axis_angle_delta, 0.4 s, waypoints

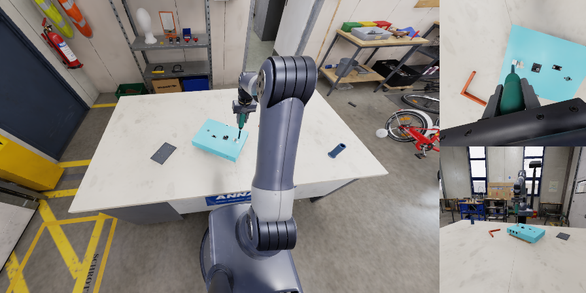R 572 -31 246, -1 0 -100, -1 100 0, 31. Base. Head -6 54. Camera 14 146 801, 58 -6 -81, -10 -99 0

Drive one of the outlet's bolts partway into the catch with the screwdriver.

position: 0.1 -0.1 0.5; rotation: -0.93 0.36 -0.08 0.1; gripper: 0.1
base: 0.0 0.0 0.0
